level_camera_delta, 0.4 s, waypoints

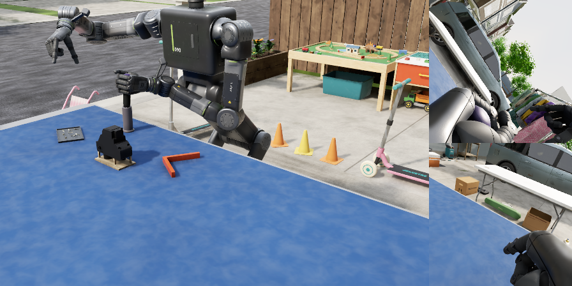R -566 369 1735, 25 91 -34, -44 -21 -87, 71, tips 15 -12 123, 16 106 124, 6 43 74, -10 40 66, -21 39 59. L -401 437 1776, -97 -19 12, 10 12 99, 0, tips 36 -65 102, 20 -35 74, 6 -34 73, -9 -32 70, -24 -34 65. Base. Camera 1423, 0 38 93, 100 0 0

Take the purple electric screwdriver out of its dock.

R500500500500500500501t500500500i500500500m500500500r500500500l500500499 L496487499500499498500t499499500i500488483m500491486r499492484l501492482 B500500500
